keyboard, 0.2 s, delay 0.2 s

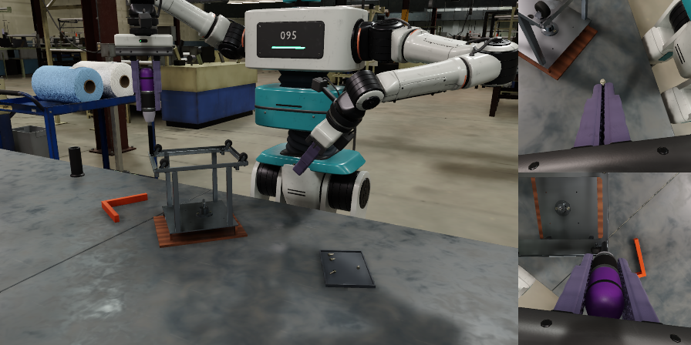R -270 151 1079, -1 100 0, -99 -1 -15, 33. L 98 286 999, -42 75 51, 56 -24 80, 2. Base. Camera 459, 0 29 96, 100 0 0

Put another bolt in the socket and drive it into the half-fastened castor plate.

R> a1 f1 x10 L> a6 r10 w8 e2 j5 x2
